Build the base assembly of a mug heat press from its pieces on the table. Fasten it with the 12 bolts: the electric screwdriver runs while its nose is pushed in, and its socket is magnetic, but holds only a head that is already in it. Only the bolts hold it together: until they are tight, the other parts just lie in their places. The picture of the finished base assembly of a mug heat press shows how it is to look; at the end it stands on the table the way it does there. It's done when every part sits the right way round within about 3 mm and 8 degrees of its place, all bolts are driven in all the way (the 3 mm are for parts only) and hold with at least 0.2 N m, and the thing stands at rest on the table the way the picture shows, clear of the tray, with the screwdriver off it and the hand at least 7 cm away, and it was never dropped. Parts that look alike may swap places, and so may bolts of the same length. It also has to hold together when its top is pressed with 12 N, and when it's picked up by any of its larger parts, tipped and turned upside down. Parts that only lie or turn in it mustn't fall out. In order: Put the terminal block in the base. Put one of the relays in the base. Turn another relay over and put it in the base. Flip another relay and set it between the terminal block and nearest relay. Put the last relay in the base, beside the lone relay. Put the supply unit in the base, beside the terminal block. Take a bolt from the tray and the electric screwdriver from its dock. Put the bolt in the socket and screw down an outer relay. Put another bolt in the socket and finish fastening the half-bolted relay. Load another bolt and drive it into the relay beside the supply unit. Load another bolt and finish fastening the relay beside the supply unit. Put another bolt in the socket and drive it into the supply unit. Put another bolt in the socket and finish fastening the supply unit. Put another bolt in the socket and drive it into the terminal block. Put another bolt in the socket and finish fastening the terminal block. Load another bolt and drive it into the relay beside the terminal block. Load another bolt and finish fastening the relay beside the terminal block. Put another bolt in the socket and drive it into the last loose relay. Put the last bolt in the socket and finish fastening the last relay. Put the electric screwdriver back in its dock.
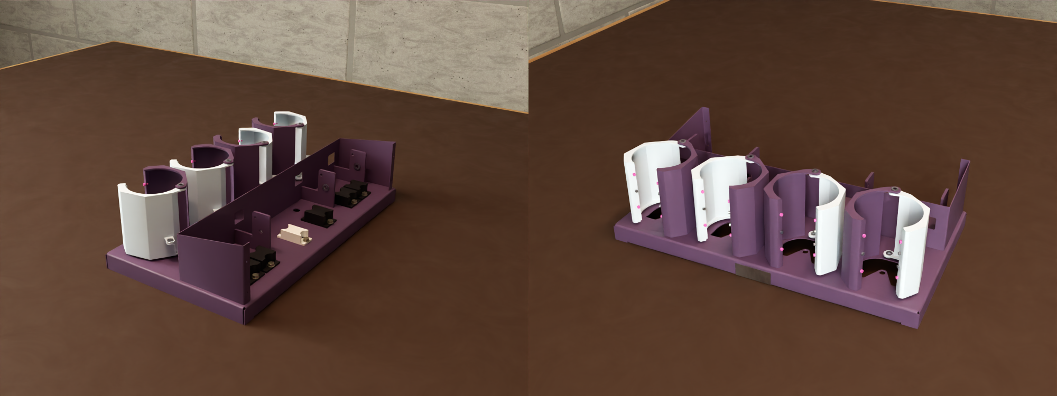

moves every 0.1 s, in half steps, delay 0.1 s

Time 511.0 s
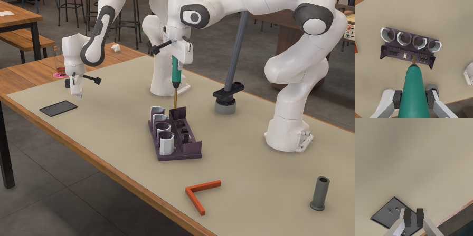C527 R397702690507599491517490402008e465564726 L510640637499600500455499589036e617564590

R426546525510440513500e455544465 L566570466501454497500
R438542522508456509500 L551574473501468497500
R456532516504474507500 L533568482499482498500
R474518507502488503500 L519554488500492500500
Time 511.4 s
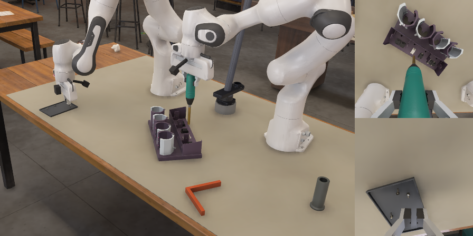C527 R383710695501600499553499415008e456573720 L523655630500600500430500571036e628566587

R489510502 L507542493
L503526498
L501510502
L500500500
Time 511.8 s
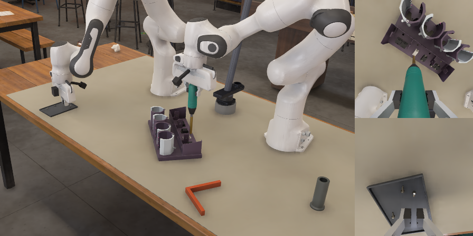C527 R380712696500600500556500417008e453575719 L525663629500600501429499570036e627565589

hold
hold
hold
hold
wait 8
